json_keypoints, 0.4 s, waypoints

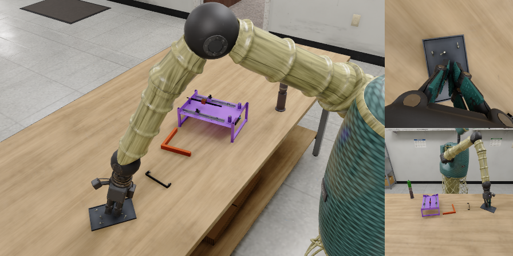R 816 -71 28, 32 1 -95, 5 -100 1, 11. Base. Camera 414 646 946, 14 -78 -61, -99 -15 -3
{"arm": {"points": [778.1, -72.2, 141.3, 815.4, -55.7, 27.4, 816.8, -86.5, 27.6]}, "base": [0.0, 0.0, 0.000]}

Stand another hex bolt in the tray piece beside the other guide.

{"arm": {"points": [778.1, -72.0, 141.0, 815.7, -61.2, 27.1, 816.6, -81.2, 27.3]}}
